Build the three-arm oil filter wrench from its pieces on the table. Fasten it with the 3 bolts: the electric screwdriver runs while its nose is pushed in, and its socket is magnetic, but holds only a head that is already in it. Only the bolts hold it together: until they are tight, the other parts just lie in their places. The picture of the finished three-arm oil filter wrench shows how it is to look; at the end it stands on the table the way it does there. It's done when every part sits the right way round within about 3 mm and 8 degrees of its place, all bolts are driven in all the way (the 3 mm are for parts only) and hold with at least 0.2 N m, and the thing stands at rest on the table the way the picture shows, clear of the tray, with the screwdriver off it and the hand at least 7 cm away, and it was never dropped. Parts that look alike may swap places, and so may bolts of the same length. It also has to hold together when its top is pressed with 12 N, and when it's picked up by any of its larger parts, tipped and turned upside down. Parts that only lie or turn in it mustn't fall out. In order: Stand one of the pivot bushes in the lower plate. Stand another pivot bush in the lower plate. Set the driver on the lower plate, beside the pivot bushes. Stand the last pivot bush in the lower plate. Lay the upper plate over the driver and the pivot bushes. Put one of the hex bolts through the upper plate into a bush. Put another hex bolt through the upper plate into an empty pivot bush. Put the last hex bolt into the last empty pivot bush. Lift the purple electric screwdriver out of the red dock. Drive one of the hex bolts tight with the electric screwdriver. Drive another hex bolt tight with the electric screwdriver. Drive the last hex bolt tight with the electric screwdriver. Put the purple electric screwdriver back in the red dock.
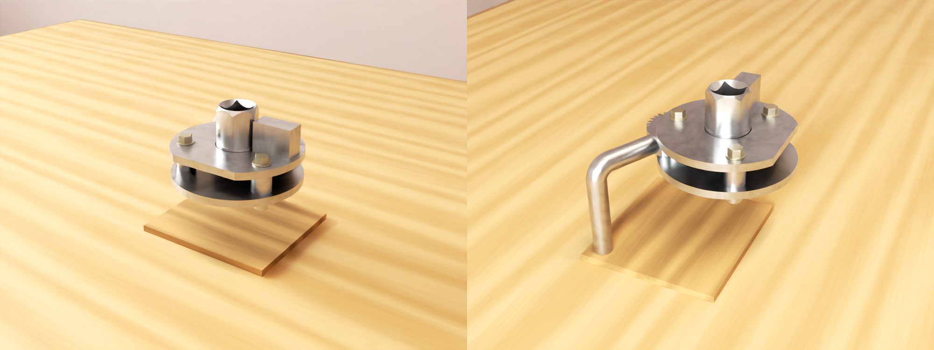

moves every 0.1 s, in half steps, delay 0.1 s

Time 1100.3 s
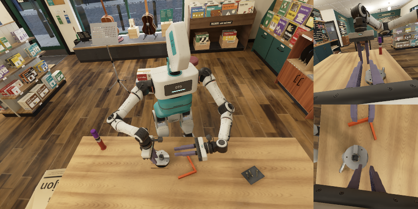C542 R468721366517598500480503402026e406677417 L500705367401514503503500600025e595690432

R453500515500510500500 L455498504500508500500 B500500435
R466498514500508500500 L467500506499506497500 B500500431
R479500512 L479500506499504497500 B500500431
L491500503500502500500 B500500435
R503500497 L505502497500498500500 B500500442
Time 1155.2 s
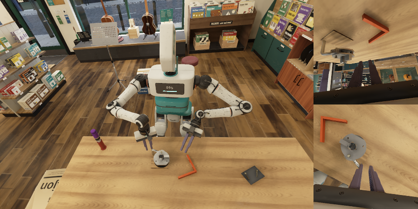C542 R471720385503600497402502481017e414668429 L528718374453555431585507447019e634679438

R577524501506542500500 L611520487535496482500
R550536501502524501500 L611522487535496484500
R523538499500510500500 L609520488535496484500
R507524498 L609518488535496482497
R500510500 L609518486533496481500
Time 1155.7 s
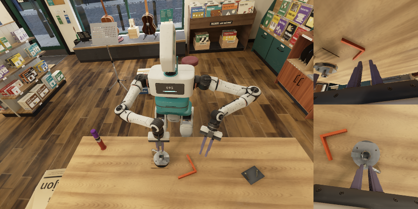C542 R486728385501600500400501508017e425672425 L559723369467581452588509454023e642665449

L611522487533496481500
R500500500 L611520487533496481500
L612518485534496479500e489498476
L611518487534496479500
L611520489532496479500
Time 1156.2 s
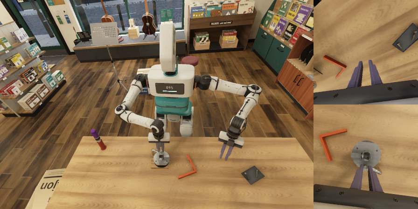C542 R486728385502600500400502508017e424671425 L587728365482596476591507459020e641664447

L611520489528496479500
L607516488522496482505
L597514486517496486500
L580512487509498490500
L556510490504500495496
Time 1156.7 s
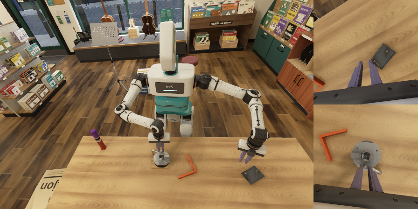C542 R486728385502600499400502508017e424671425 L618734361497600502593503463025e636667437

R500500500 L527504496
Le502492501
hold
hold
hold
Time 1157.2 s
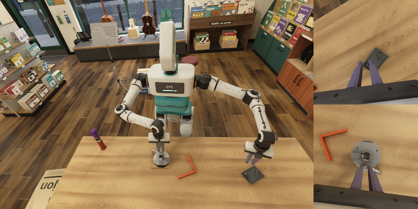C542 R486728385502600500400502508017e424671425 L623735360499600503593502463021e636666437

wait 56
R500502500
R500512500
R502522501501502498500
R502518501
R502508501
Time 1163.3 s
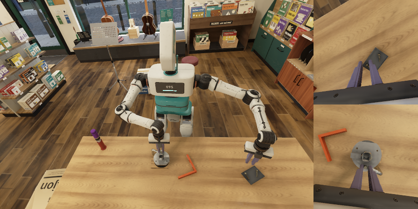C542 R486731385502600500400502508017e424672426 L623735360499600502593502463021e636666437

hold
R500502500500498500483
hold
R500500500
hold
